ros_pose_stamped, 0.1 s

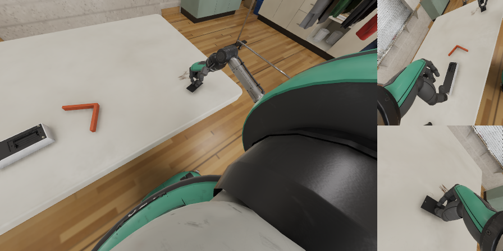R 490 -387 28, -1 -1 -100, 97 25 -1, 0, tips 15 38 124, 16 57 125, 7 44 67, -10 42 59, -21 40 54. L 405 410 316, 0 0 -100, -76 65 0, 16, tips 17 -25 106, 17 -68 108, 6 -43 74, -10 -41 66, -21 -40 59. Base. Head -35 54. Camera 125 -42 485, 35 -34 -88, -57 -82 9
right_pose: {position: {x: 0.4895, y: -0.3871, z: 0.0275}, orientation: {x: 0.613, y: 0.790, z: -0.008, w: 0.001}}
right_gripper: {position: 0.0000}
right_thumb: {thumb_x: 0.0154, thumb_y: 0.0384, thumb_z: 0.1239}
right_index: {index_x: 0.0163, index_y: 0.0574, index_z: 0.1251}
right_middle: {middle_x: 0.0067, middle_y: 0.0438, middle_z: 0.0665}
right_ring: {ring_x: -0.0100, ring_y: 0.0416, ring_z: 0.0593}
right_little: {little_x: -0.0212, little_y: 0.0402, little_z: 0.0540}
left_pose: {position: {x: 0.4053, y: 0.4103, z: 0.3155}, orientation: {x: 0.421, y: -0.907, z: 0.000, w: 0.001}}
left_gripper: {position: 0.0155}
left_thumb: {thumb_x: 0.0170, thumb_y: -0.0252, thumb_z: 0.1061}
left_index: {index_x: 0.0170, index_y: -0.0682, index_z: 0.1080}
left_middle: {middle_x: 0.0063, middle_y: -0.0433, middle_z: 0.0743}
left_ring: {ring_x: -0.0098, ring_y: -0.0406, ring_z: 0.0659}
left_little: {little_x: -0.0209, little_y: -0.0396, little_z: 0.0594}
base: {forward: 0.0000, left: 0.0000, turn_left: 0.000}
head: {pan: -0.611, tilt: 0.942}

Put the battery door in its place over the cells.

right_pose: {position: {x: 0.4890, y: -0.3793, z: 0.0502}, orientation: {x: 0.613, y: 0.790, z: -0.008, w: 0.001}}
right_gripper: {position: 0.0002}
right_thumb: {thumb_x: 0.0160, thumb_y: 0.0441, thumb_z: 0.1227}
right_index: {index_x: 0.0168, index_y: 0.0529, index_z: 0.1243}
right_middle: {middle_x: 0.0067, middle_y: 0.0437, middle_z: 0.0666}
right_ring: {ring_x: -0.0101, ring_y: 0.0417, ring_z: 0.0590}
right_little: {little_x: -0.0208, little_y: 0.0402, little_z: 0.0540}
left_pose: {position: {x: 0.4053, y: 0.4104, z: 0.3155}, orientation: {x: 0.421, y: -0.907, z: 0.000, w: 0.001}}
left_thumb: {thumb_x: 0.0169, thumb_y: -0.0250, thumb_z: 0.1061}
left_index: {index_x: 0.0167, index_y: -0.0682, index_z: 0.1079}
left_middle: {middle_x: 0.0063, middle_y: -0.0433, middle_z: 0.0744}
left_little: {little_x: -0.0206, little_y: -0.0396, little_z: 0.0595}
base: {forward: 0.0001, left: -0.0002, turn_left: 0.000}
